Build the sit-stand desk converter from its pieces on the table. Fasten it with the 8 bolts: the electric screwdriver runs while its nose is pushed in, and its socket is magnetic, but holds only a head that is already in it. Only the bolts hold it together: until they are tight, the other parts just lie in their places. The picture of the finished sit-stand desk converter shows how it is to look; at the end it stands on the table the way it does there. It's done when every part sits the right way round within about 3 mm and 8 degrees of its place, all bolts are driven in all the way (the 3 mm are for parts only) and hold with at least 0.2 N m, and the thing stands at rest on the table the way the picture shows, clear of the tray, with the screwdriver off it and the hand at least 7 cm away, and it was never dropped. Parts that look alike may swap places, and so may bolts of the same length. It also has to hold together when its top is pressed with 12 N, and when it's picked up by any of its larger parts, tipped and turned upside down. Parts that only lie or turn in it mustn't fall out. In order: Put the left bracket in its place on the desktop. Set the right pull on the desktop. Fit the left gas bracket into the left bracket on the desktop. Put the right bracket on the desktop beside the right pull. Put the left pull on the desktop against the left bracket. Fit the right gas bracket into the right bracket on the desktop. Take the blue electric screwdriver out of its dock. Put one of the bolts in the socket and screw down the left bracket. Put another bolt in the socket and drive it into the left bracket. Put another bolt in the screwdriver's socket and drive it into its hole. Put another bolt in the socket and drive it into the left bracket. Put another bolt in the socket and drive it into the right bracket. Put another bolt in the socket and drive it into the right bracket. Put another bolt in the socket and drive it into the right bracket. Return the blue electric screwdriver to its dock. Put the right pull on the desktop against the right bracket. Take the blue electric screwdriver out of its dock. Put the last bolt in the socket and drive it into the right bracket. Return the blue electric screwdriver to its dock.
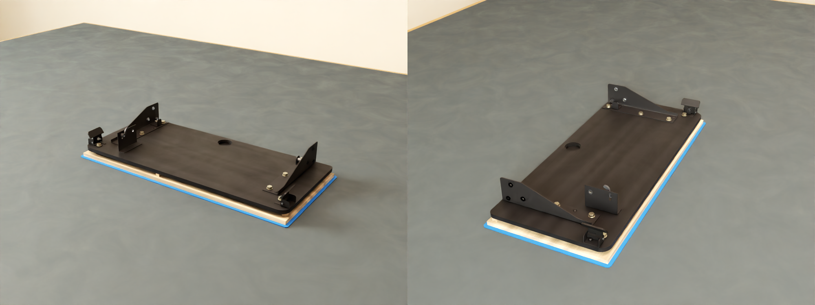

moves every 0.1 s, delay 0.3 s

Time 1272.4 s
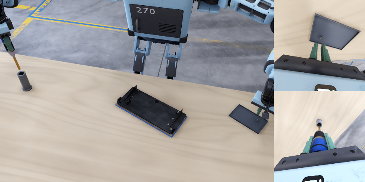C546 R360672488500600500449500586036e384626561 L641726437516597520423500563013e655640492

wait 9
L500501500500500500497
L500503500
L500505500500501500500
L500507500
L500509500
L501510499e495501496
L500510499500501501500
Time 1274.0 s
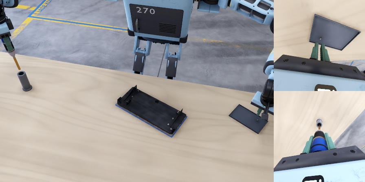C546 R360672488500600500449500586036e384626561 L641728437516597520423500564009e655641492

L500508500
L500508501
L500503500
L500502500
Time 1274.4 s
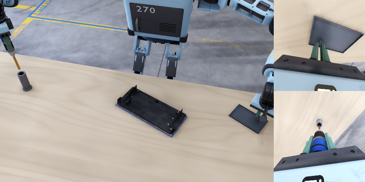C546 R360671488500600500449500586036e384625561 L641731436516597520424499565009e653641490

hold
hold
hold
hold
